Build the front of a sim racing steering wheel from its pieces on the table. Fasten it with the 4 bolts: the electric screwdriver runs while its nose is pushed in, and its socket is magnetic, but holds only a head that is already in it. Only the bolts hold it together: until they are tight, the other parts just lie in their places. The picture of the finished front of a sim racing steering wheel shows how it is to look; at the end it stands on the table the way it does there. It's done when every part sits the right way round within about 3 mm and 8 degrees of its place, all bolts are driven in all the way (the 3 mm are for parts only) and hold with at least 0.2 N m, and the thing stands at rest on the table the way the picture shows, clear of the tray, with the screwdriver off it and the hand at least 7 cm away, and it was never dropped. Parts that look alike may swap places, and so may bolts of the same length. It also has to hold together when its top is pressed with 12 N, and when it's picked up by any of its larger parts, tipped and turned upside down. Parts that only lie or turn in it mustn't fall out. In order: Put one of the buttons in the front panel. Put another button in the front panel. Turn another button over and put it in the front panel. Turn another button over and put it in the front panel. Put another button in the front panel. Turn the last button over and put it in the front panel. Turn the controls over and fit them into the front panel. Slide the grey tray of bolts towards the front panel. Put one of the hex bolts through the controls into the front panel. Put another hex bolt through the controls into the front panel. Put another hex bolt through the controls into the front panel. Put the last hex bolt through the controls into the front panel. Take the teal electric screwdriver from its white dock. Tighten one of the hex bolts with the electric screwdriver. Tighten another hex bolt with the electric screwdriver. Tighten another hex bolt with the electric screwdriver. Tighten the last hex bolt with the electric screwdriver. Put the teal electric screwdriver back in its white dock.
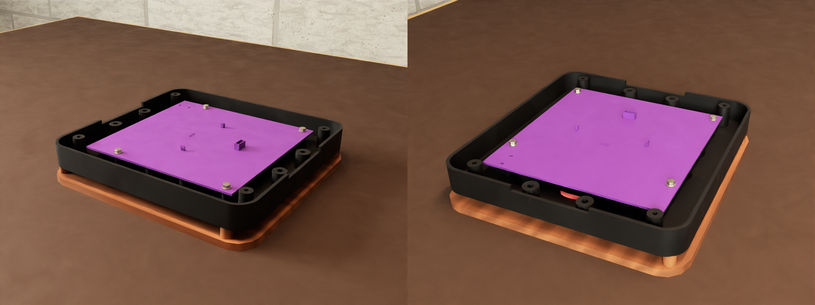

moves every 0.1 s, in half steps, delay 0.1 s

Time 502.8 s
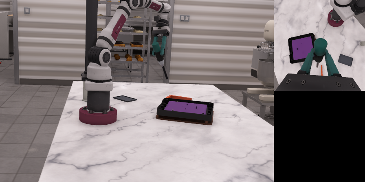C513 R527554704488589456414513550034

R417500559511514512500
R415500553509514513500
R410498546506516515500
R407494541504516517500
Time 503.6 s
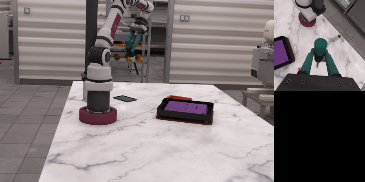C513 R489552724465588468425494566034

R402488520492514520500
R398484515489514520500
R398482508488512521500
R399482503485512520500
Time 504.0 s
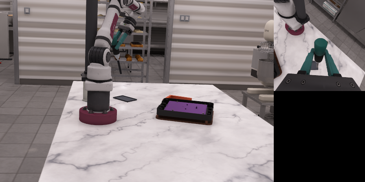C513 R469550728451580466432489573034

R398482498482512520500
R399482493478512521500
R405486486473512521500
R411490485471512521500
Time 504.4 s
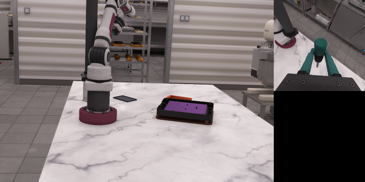C513 R448547727438568461440490579034

R431502482472508515500
R455514481475504510500
R477520484483502504500
R491518491
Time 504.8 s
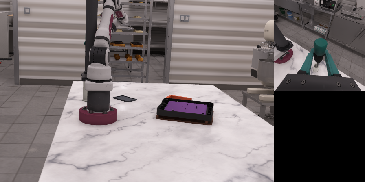C513 R435548724430554453444500583034

R499512496
R502504499
hold
hold
hold
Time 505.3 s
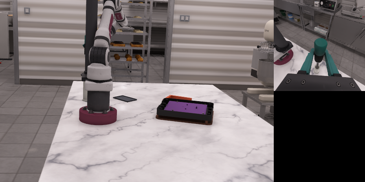C513 R435550723430553452444501583034

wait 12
R500502500
R500510500
R500520500
R498532501
R498546501
